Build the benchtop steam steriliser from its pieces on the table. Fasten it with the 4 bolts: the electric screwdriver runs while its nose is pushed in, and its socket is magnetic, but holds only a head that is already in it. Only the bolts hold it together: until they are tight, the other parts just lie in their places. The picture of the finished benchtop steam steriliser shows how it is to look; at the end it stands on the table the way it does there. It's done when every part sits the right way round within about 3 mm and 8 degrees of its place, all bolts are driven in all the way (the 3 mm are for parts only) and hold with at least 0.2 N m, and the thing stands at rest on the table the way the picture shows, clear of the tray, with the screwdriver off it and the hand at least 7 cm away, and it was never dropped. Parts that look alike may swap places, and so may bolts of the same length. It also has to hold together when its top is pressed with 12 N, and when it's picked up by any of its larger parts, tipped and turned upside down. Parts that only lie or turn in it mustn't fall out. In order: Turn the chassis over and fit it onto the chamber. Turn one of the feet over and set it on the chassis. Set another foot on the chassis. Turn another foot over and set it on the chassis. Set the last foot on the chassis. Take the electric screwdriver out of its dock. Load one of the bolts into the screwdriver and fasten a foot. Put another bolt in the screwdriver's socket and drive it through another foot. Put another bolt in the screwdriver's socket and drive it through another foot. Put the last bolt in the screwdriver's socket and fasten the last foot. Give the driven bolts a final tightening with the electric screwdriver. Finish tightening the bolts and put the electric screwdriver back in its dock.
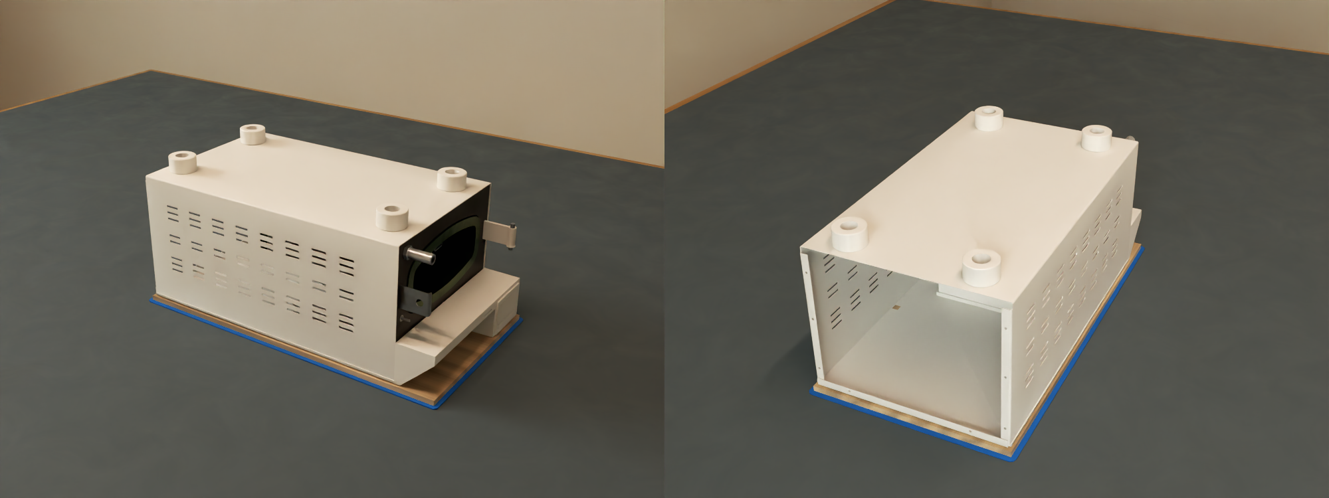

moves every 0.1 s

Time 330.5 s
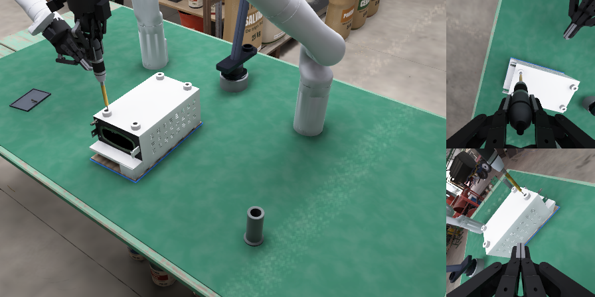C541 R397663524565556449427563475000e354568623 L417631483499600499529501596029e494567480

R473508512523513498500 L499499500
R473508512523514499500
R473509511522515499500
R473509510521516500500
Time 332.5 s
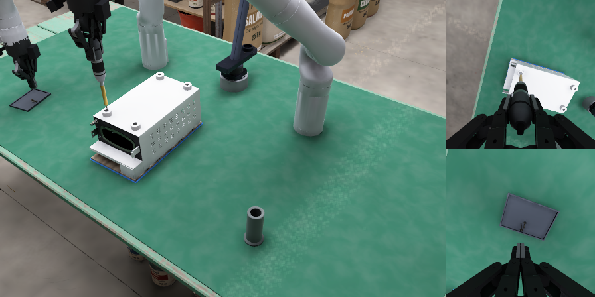C541 R339693543508599494508506600000e379554578 L417631483499600499529502596029e494567480

R491519503507516507500
R496513502504511505500
R499508502503506503500
hold
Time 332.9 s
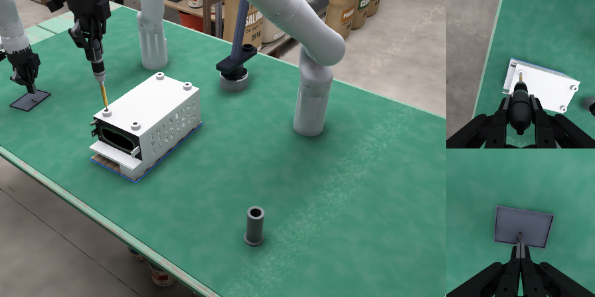C541 R336699545500600500525500597000e381556570 L417631483499600499529502596029e494567480

R501501499
R499501501500500500500
hold
R500500500
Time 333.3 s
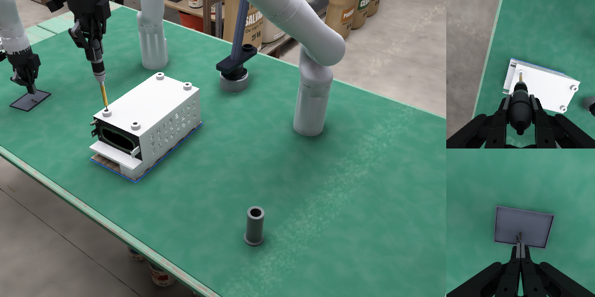C541 R336699545500600501525500597000e381557569 L417631483499600499529502596029e494567480

hold
hold
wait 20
L500501500
L499504500
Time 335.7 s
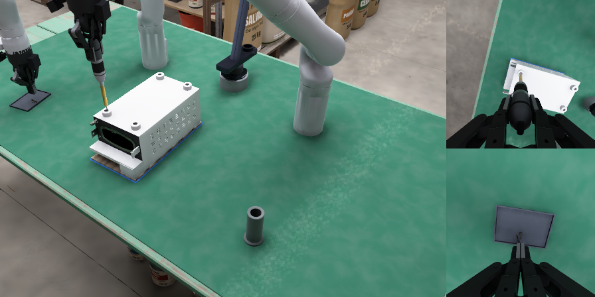C541 R336699545500600500525500597000e381557569 L417632483499600499529502596029e494567480

L499506499
L500507499
L500506500
L500505501
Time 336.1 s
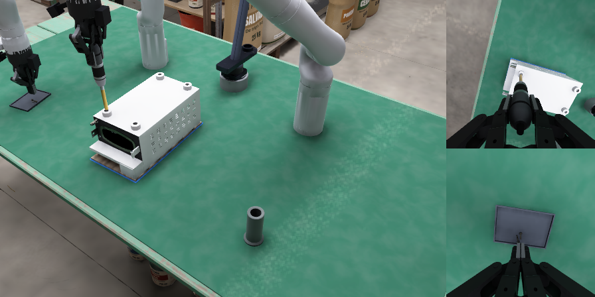C541 R336699545500600500525500597000e381557569 L417634483499600499529502596029e495567479

L500504501
L500507500
L499508500
hold
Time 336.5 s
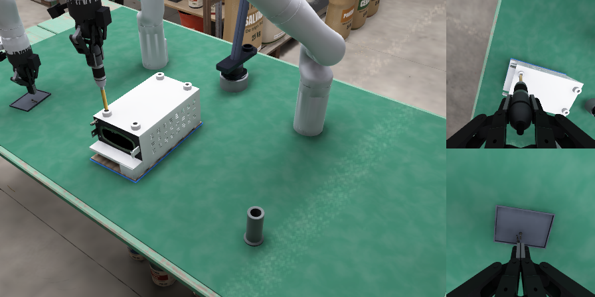C541 R336699545500600500525500597000e381556569 L417635483499600498529502596029e495567479

hold
hold
hold
hold
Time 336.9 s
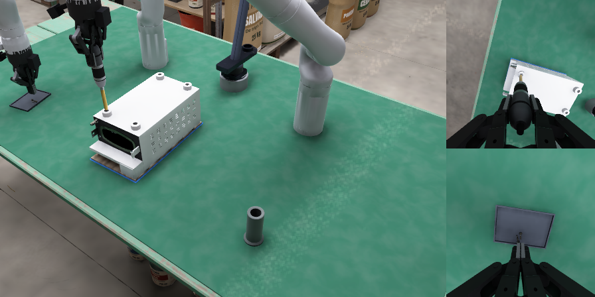C541 R336699545500600500525500597000e381557569 L417635483499600498529502596029e494567479

L500506500
hold
hold
hold
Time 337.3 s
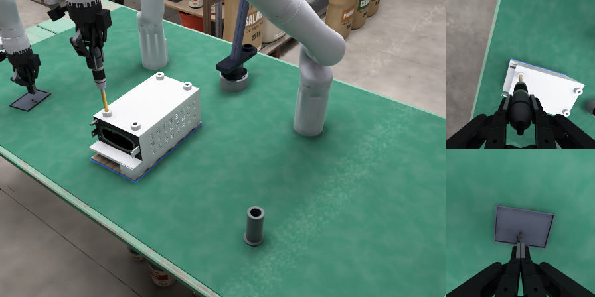C541 R336699545500600500525500597000e381557569 L417636483499600499529502596029e495567478

L500500500
hold
hold
L500500501
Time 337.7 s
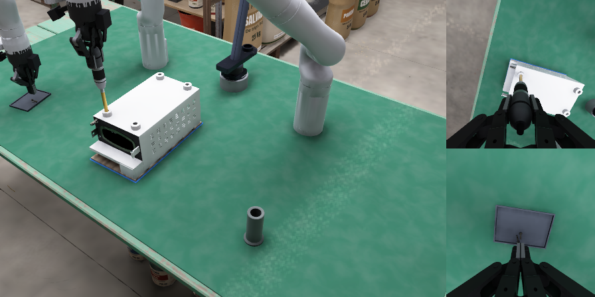C541 R336699545500600500525500597000e381557569 L417636483499600499529502596029e495567478

L500498501
L499498500
L499497497
L501497497
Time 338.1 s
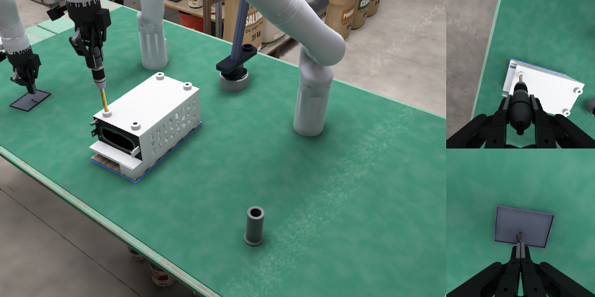C541 R336699545500600500525500597000e381557569 L417636483499600499529502596029e494567479

L503499498
L503499501
L501499503
L499498502
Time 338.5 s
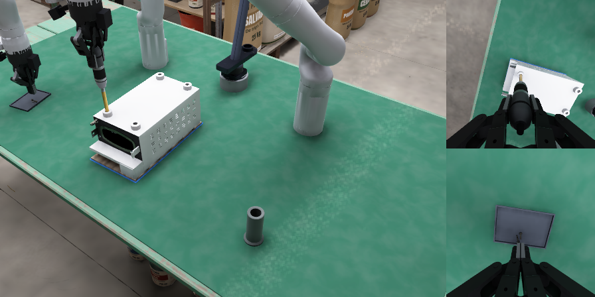C541 R336699545500600500525500597000e381557569 L417636483498600499529502596029e496566478

L497500500
L498500498
L500500498
L502498499
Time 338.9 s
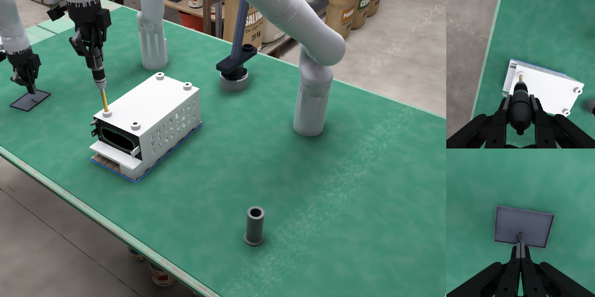C541 R336699545500600500525500597000e381557569 L417636483499600499529501596029e494567478

L502498500
L501499502
L499500502
hold
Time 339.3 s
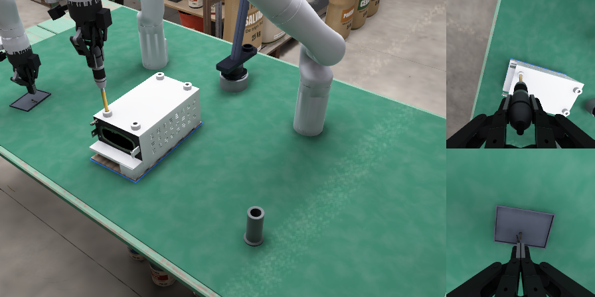C541 R336699545500600500525500597000e381557569 L417636483499600499529502596029e495566478

L498500499
L499499498e499503496
L501499499
L502500500
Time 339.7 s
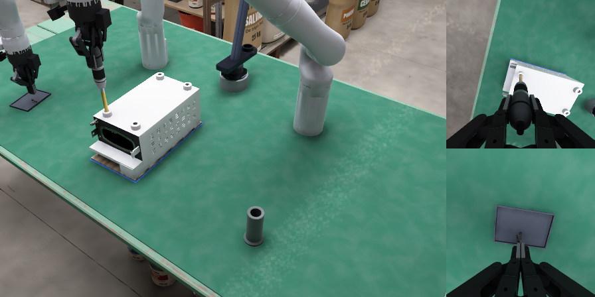C541 R336699545500600500525500597000e381557569 L417636483499600499529501596029e495568478

L501499501
L500499501
hold
L499500500
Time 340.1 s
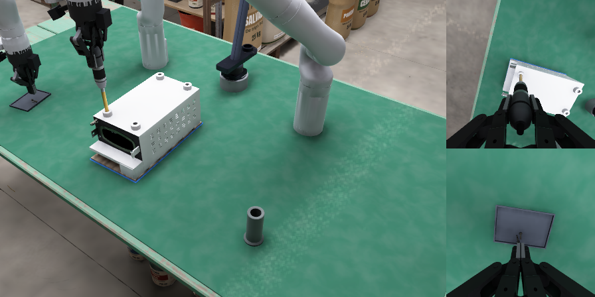C541 R336699545500600500525500597000e381557569 L417636483499600499529502596029e495567478

hold
L500499500
L501499500
hold
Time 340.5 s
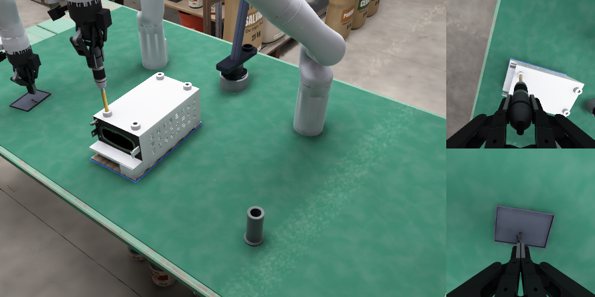C541 R336699545500600500525500597000e381557569 L417636483499600499529502596029e495567478

hold
hold
hold
hold
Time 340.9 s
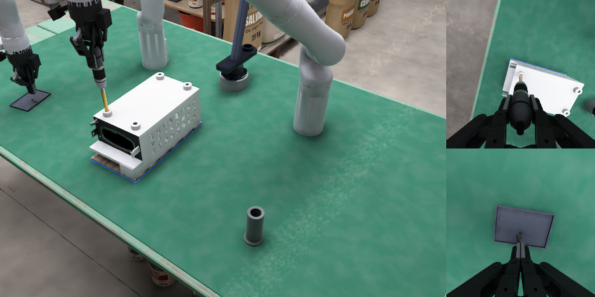C541 R336699545500600500525500597000e381557569 L417636483498600499529502596029e495567477

hold
hold
hold
hold
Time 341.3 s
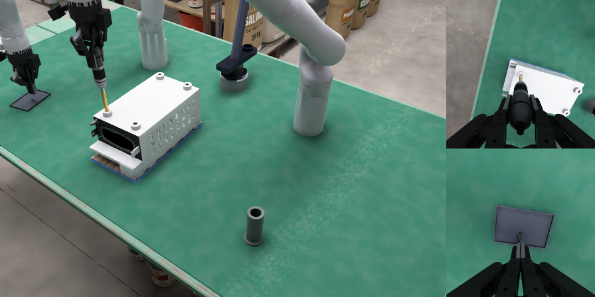C541 R336699545500600500525500597000e381557569 L417636483498600499529502596029e495567477

hold
L500500502
L499501502
L498501500
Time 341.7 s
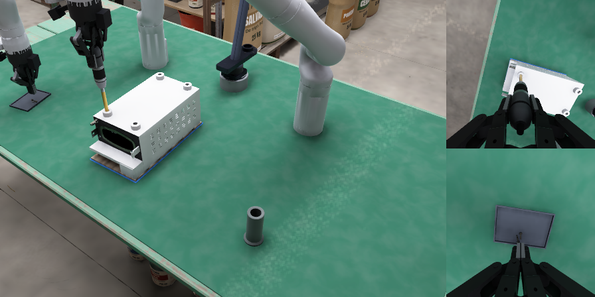C541 R336699545500600500525500597000e381557569 L417636483499600498529502596029e495567478

L498500497
L500501496
L502500498
L503500501
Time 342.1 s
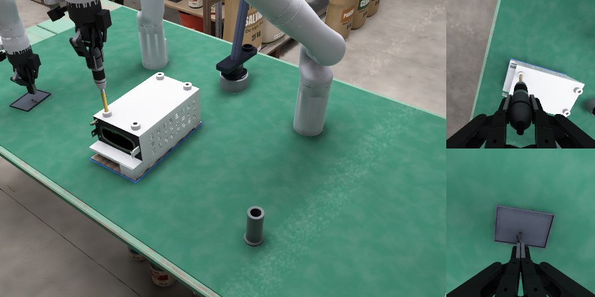C541 R336699545500600500525500597000e381557569 L417636483498600499529501596029e495567477

L502501503
L500501503
L498501501
L498501499
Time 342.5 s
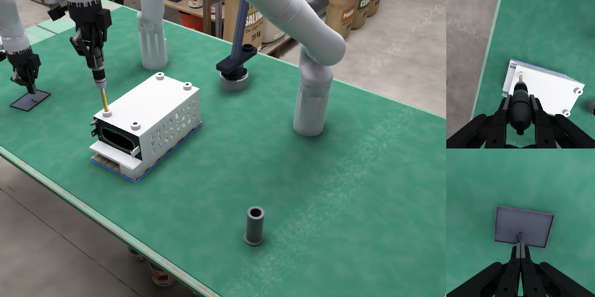C541 R336699545500600500525500597000e381557569 L417636483499600498529502596029e495567478

L500501497
L502501497
L502501499
L501501501499500499500
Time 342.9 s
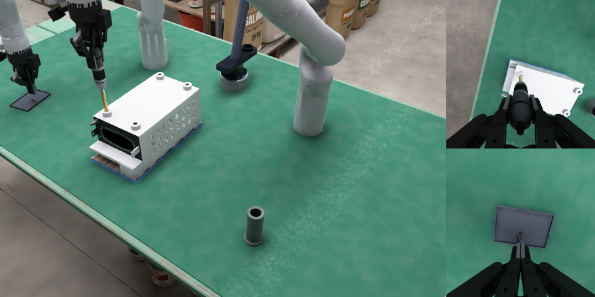C541 R336699545500600500525500597000e381557569 L417636483498600499529501596029e495567477

L500501502
L499501501
L499501500
L500501498
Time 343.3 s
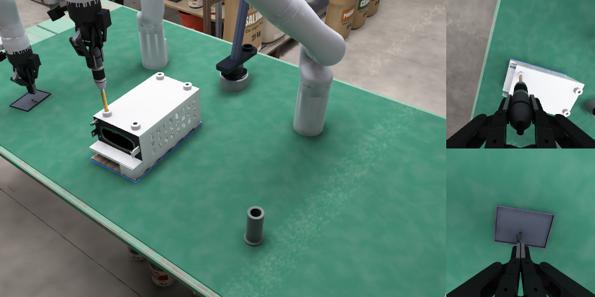C541 R336699545500600500525500597000e381557569 L417636483499600499530502596029e494567478

hold
L502500499
hold
L500500501
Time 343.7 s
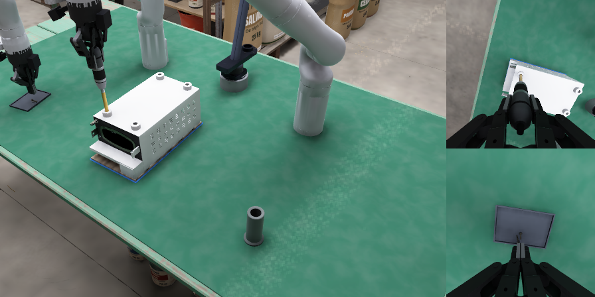C541 R336699545500600500525500597000e381557569 L417636483499600499529501596029e495567477

hold
hold
L500501500
hold
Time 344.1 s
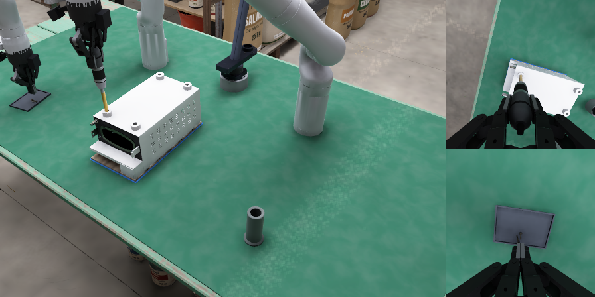C541 R336699545500600500525500597000e381557569 L417636483499600499530502596029e494567478

hold
hold
hold
hold
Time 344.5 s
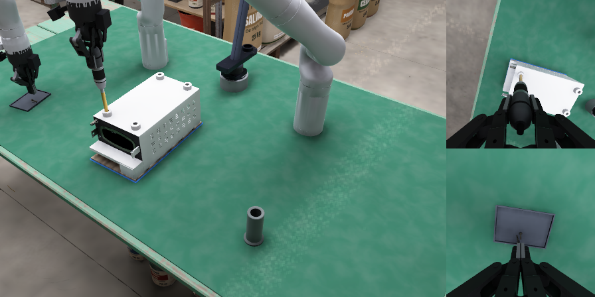C541 R336699545500600500525500597000e381557569 L417636483499600499529502596029e495567478

hold
hold
hold
hold
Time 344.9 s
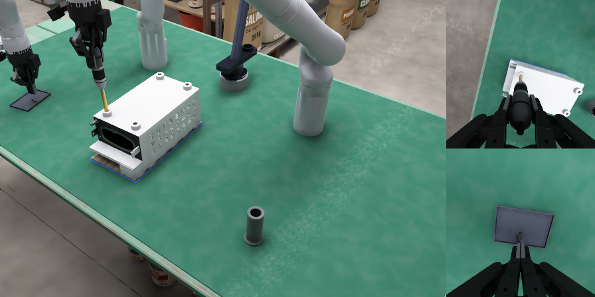C541 R336699545500600500525500597000e381557569 L417636483499600499529502596029e495567478

hold
hold
hold
hold
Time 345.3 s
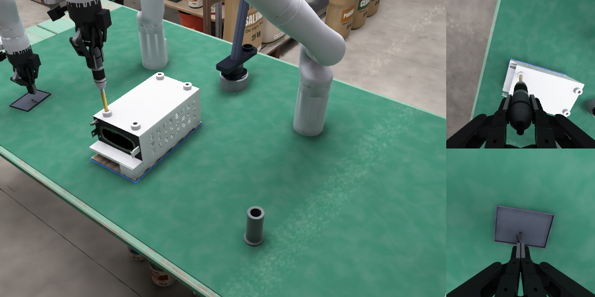C541 R336699545500600500525500597000e381557569 L417636483499600499529502596029e495567478

hold
hold
hold
hold
